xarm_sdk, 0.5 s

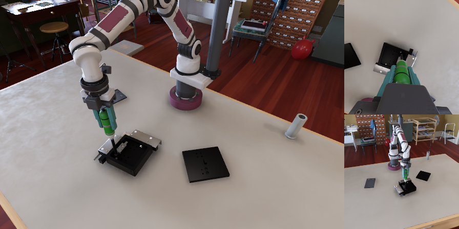R 465 4 199, 0 -1 -100, 43 -90 0, 31. Camera 693 424 652, -59 -43 -68, -60 80 1
arm.set_servo_cartesian([464.8, 3.9, 199.0, 179.8, 0.3, 25.3])
arm.set_gripper_position(327)

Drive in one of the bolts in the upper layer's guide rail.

arm.set_servo_cartesian([464.2, 4.0, 194.5, 179.9, 0.4, 25.2])
arm.set_gripper_position(0)
